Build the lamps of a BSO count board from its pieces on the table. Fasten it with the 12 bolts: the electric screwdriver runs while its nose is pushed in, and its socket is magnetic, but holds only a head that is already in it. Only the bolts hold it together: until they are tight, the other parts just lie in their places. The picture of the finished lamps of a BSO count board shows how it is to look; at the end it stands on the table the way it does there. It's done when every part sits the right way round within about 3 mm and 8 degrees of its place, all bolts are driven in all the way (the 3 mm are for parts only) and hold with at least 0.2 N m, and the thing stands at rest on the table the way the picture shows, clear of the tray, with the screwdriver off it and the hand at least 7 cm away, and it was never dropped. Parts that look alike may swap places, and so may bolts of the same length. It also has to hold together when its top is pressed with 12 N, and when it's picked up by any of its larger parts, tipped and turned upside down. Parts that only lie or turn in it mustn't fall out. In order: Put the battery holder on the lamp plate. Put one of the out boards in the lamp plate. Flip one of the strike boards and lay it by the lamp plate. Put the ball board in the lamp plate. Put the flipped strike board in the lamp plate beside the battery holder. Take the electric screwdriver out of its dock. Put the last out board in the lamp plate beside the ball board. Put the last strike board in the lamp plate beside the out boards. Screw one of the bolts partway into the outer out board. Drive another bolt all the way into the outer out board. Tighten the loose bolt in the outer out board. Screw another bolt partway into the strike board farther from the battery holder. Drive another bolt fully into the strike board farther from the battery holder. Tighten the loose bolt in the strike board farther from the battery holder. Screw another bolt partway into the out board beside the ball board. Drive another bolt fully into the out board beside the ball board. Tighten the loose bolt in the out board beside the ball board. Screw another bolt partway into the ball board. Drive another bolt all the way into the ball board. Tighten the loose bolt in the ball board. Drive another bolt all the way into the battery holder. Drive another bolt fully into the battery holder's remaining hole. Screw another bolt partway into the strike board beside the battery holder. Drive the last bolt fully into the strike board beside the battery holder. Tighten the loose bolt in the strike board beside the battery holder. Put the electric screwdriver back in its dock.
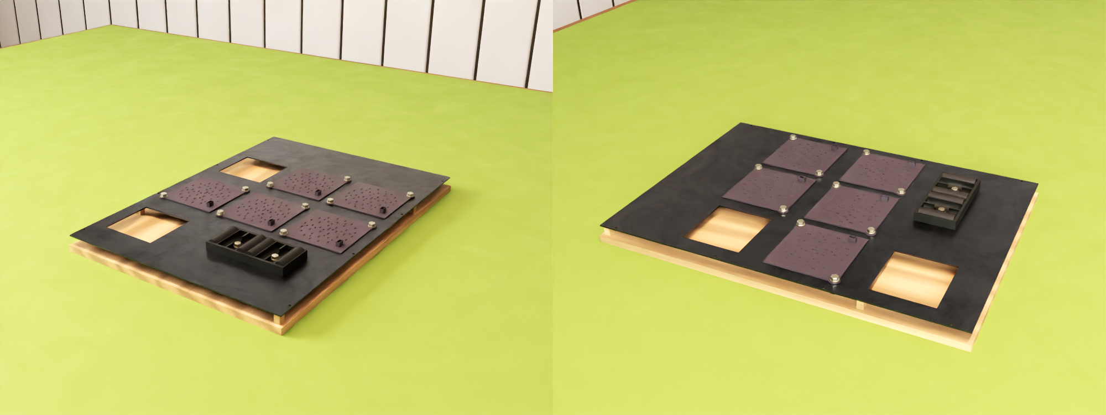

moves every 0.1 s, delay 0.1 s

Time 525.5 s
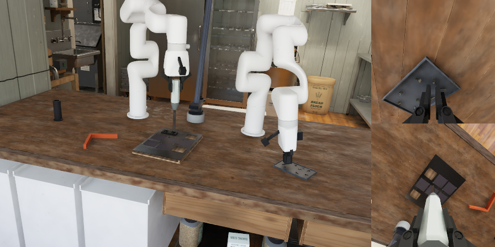C520 R490579570501600500404501471034e442509665 L611643540516599500501500600008e597510613

L500504500
L500503500
L500502499
L500502500
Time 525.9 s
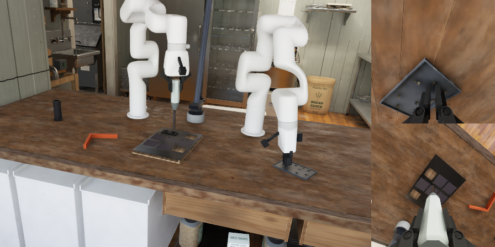C520 R490579570501600500404501471034e442509665 L611644540516599500501500600008e597510612

L500502500
L500502500
L500502501
L500500500
hold
L500500500
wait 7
L500501500
L500502500500500500495
hold
